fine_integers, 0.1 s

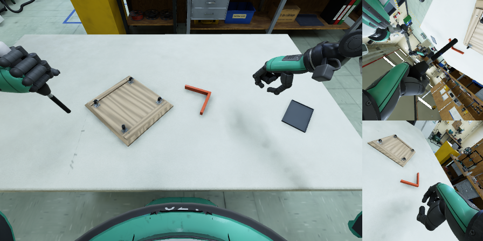R 468 -271 193, 0 0 -100, 71 70 0, 3, tips 17 34 106, 18 60 108, 6 44 74, -10 40 66, -22 39 59. L 417 294 344, 91 -41 -5, 42 89 16, 0, tips 34 -64 102, 20 -39 66, 6 -37 66, -9 -34 62, -22 -32 59. Base. Head 0 52. Camera 112 -1 559, 54 0 -84, 0 -100 0
46837,-27147,19285,-12078,-28993,0,275,1739,3406,10594,1841,5989,10763,610,4372,7438,-975,4020,6577,-2162,3872,5925,41723,29394,34439,4738,15572,-2019,0,3449,-6433,10213,2017,-3894,6603,552,-3730,6641,-945,-3354,6193,-2220,-3235,5894,0,0,0,12,9075

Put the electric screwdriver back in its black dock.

46813,-27091,19317,-12081,-28999,14,296,1747,3386,10598,1835,6003,10760,569,4444,7363,-980,4030,6556,-2152,3872,5935,41699,29455,34458,4749,15615,-2027,0,3452,-6557,10226,2071,-4672,5662,550,-4532,6045,-968,-4152,5593,-2202,-3924,4978,-319,4160,3,27,9076
